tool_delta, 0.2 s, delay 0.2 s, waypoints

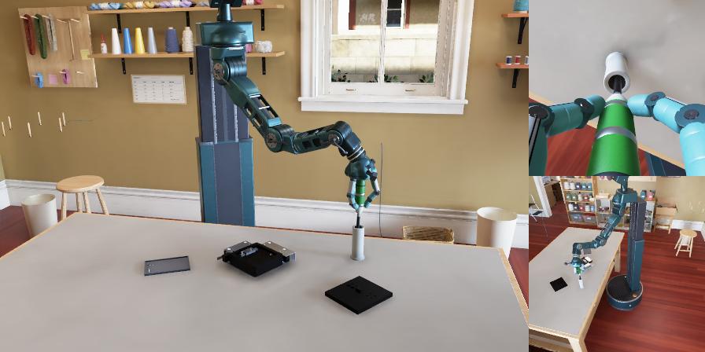R 296 590 1525, 0 100 0, -97 0 24, 25, tips 0 -21 151, 18 10 151, -18 10 151. Base. Camera 1548, -1 30 95, 100 3 0

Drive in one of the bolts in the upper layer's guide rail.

R510535434500500500485t500524486i474482480m525481481 B500500500
